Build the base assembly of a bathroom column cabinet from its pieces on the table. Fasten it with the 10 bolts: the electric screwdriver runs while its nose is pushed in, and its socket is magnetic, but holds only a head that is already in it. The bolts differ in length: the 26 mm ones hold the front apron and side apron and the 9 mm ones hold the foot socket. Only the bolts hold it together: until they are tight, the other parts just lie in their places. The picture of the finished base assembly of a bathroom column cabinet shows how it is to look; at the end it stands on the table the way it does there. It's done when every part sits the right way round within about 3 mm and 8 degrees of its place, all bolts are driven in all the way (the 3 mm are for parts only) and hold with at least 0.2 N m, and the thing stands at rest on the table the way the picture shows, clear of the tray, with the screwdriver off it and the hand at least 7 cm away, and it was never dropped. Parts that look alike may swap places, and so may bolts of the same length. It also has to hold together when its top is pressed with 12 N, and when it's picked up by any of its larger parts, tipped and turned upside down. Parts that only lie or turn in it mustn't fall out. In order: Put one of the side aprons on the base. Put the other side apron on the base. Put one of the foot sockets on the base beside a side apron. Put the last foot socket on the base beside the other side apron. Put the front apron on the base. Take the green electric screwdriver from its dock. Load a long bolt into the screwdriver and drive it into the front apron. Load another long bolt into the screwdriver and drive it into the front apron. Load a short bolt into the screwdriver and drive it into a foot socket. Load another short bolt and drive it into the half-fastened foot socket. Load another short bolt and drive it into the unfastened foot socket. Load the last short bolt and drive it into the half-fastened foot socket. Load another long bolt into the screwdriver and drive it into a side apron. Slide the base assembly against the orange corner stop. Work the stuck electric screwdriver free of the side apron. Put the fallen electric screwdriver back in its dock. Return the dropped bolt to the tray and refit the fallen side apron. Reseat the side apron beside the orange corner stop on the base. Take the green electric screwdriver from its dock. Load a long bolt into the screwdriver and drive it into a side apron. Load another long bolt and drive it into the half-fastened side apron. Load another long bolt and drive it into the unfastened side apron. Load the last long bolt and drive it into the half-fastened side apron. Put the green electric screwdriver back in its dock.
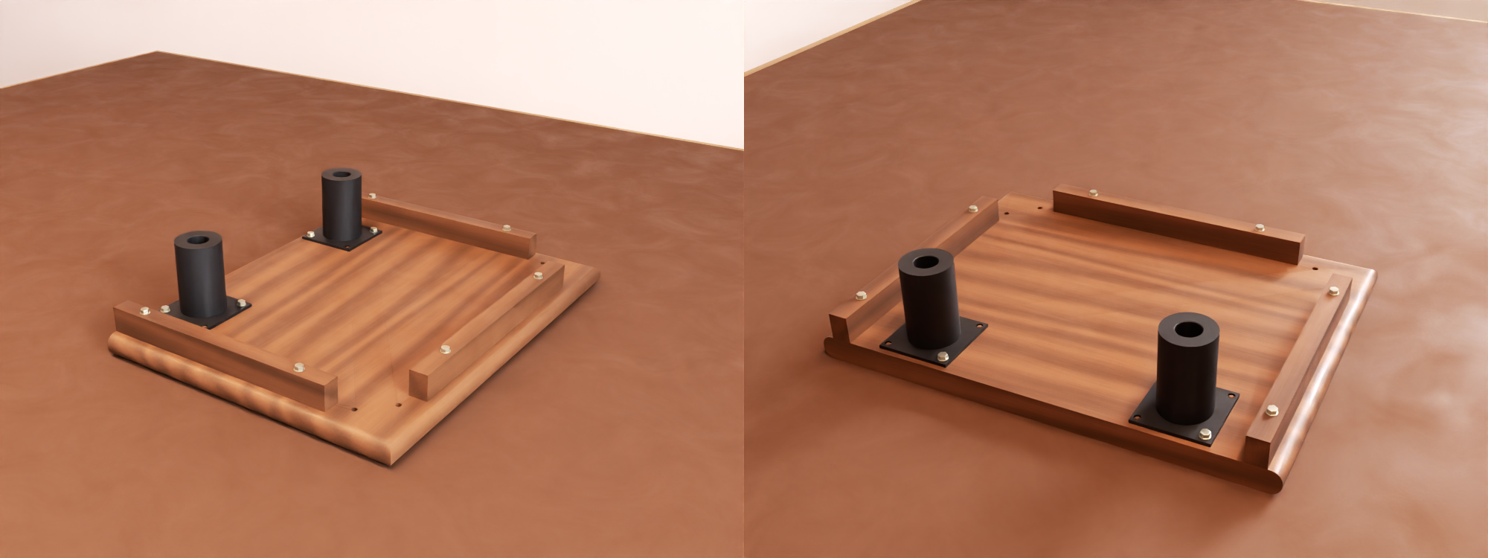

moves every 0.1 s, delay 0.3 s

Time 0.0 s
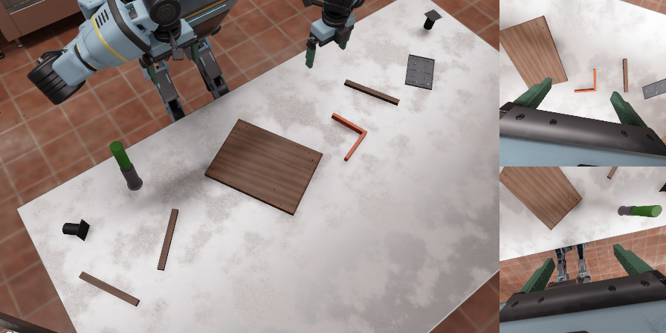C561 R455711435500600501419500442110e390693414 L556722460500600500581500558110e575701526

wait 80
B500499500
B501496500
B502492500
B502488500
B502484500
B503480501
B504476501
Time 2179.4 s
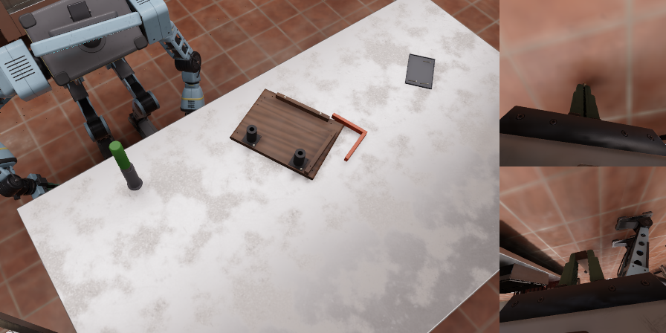C561 R300914449548581533443500582019e237838491 L436984545500600500401500483002e434865590

hold
hold
hold
hold
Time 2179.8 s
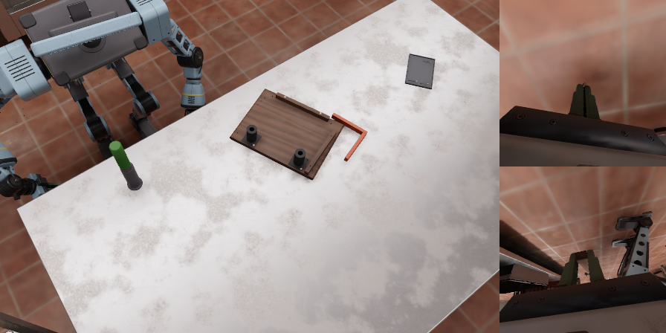C561 R300914449548581533443500582019e237838491 L436980545500600500401500483002e436864592

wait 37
R501498499 L500497500500501500500
R501494498 L502492498500503500500
R502486497 L504485497500505500500
R504477496 L507474496500508500500
R505472496 L509466496501511500500
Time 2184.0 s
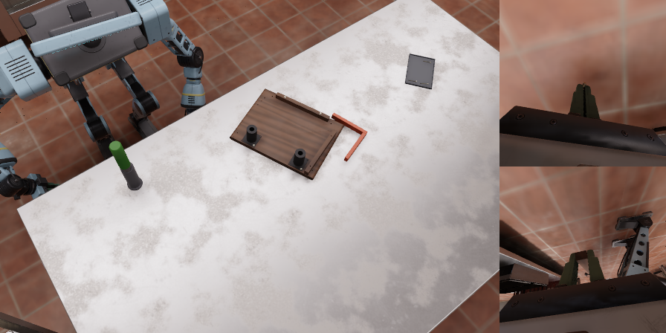C561 R300913448548581533443500582019e237837490 L436979545500600500401500485002e437863593

R506470496 L509462495501512501500
R506470495 L509460494500513501500
R506470494e497493495 L509460493500514500500
R506470494 L509460491500515500500
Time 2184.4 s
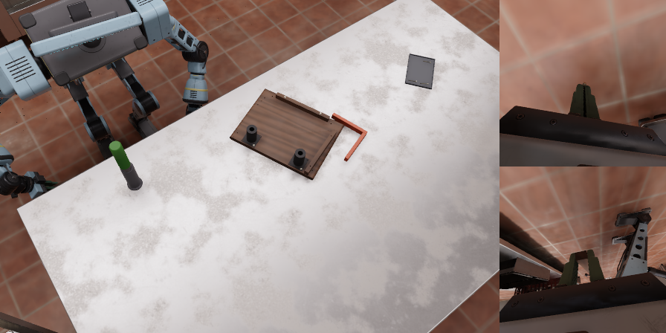C561 R302903447548581533443500582019e234833489 L439967543500600501400500498002e446857599

R506471494 L508460490500517500500
R506473494 L506459491501519501500
R505475495 L505458490501522501500
R503481497 L506459490500525500500
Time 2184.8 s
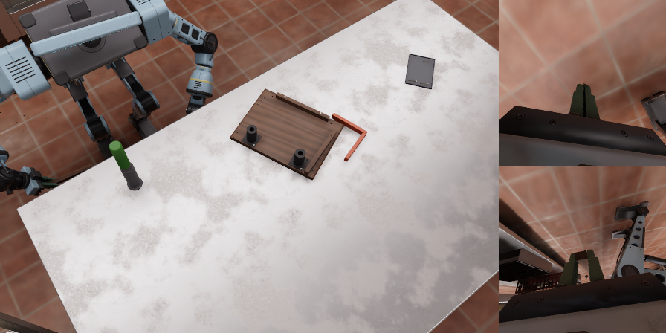C561 R304889444548581533443500582019e232829486 L443949540500600500402500520002e456849602

R502488498 L508460490500528500500
R501494498 L508461489500529500500
L509460488500530500500
L509461489501530501500
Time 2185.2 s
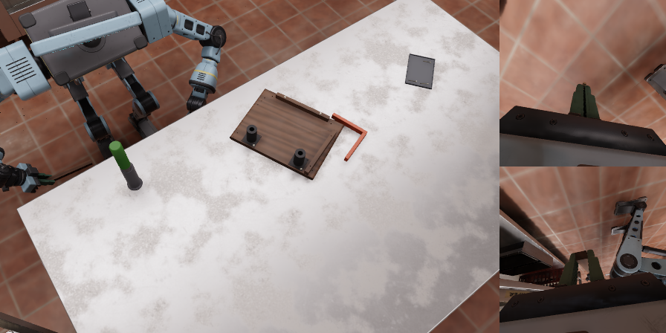C561 R306880442548581533443500582019e231827484 L446930536500600500416500554002e465840602

R500500500 L508462491501530501500
L507461492500532500500
L505459492500532500500
L504459491500532500500
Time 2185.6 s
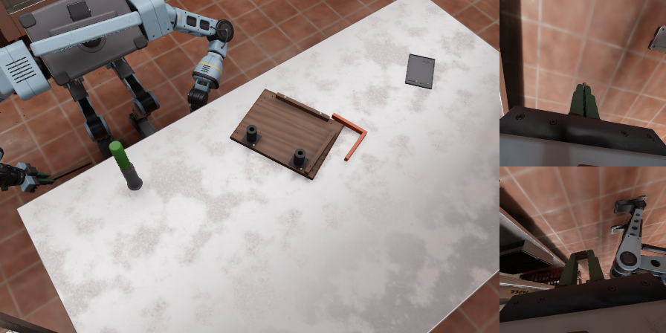C561 R306879442548581534443499582019e231826483 L450913531500600501448499586002e473831600

L505460491500534500500
L505460492500534500500
L504460493501533500500
L504464495501529500500
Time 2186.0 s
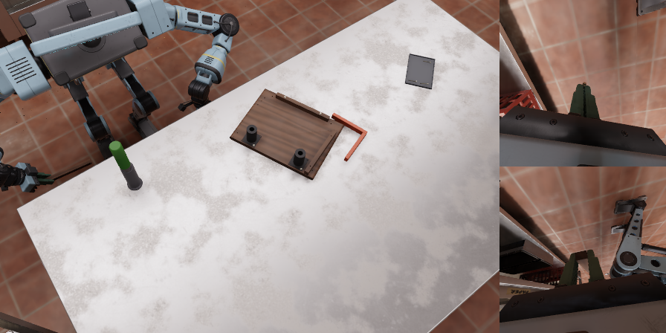C561 R306879442548581534443500582019e232826483 L452894527500600500496500600002e479823598

L503471496500524500500
L503479497500519500500
L502487498500512500500
L500493500500506500500
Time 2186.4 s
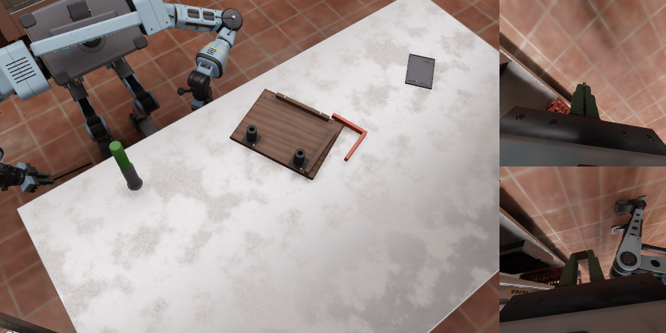C561 R306879442548581534443500582019e232826483 L454878525501600500542499591002e482816596

hold
hold
hold
hold
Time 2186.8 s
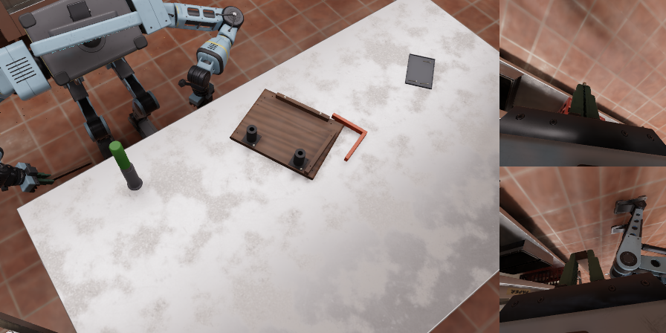C561 R306879442548581534443500582019e232827483 L454872524501600500556499583002e483815595

hold
R500498501 L500499500
R500494501e499495501 L501496500
R500490501e498488500 L501491500
R500487500e497483498 L500487500
R500484500e497480498 L499484500e496487502
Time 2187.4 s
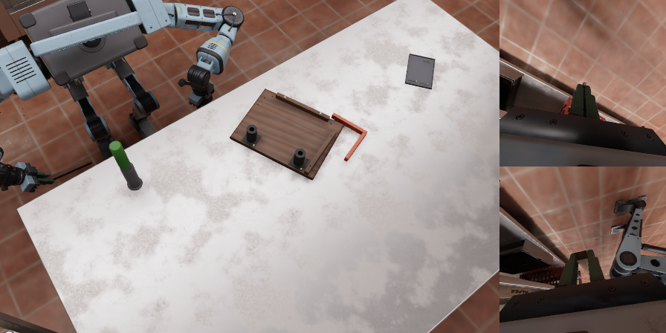C561 R306877442548581534443500582019e231826484 L455872524501600500556499583002e483814596

R500479500e497477498 L500480500e495484503
R500475500e497473498 L501476500e495478503
R500473500e497469498 L500473500e495475503
R500471500499500499500e498466498 L500470500e493472503
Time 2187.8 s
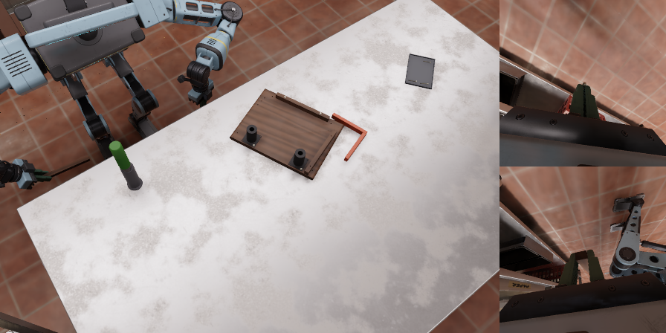C561 R306870442548581534443500582019e230817482 L455864524501600500556500583002e481808596

R500469500e499463499 L500468500e492468503
R500466500500500500500e500461499 L500466500e490465503
R500465500e502459499 L500465499500500500500e488463504
R500464500e504457500 L500465499e486461504
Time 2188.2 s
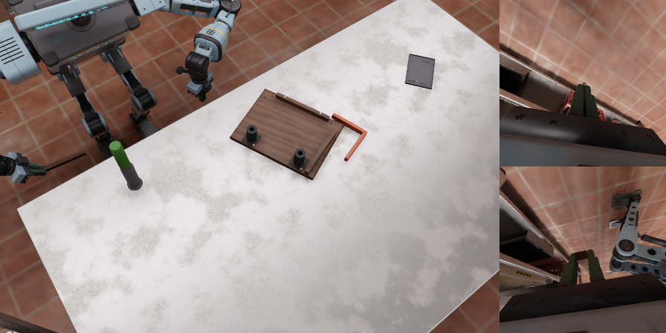C561 R306857442548581533443501582019e228802481 L455851524501600500556500583002e480796597

R501463499e505457502 L500464499e484460504
R500463499e507456503 L500463499e481460504
R500464500e509456505 L500463499e480460504
R501464500e510457506 L500465499e478460505
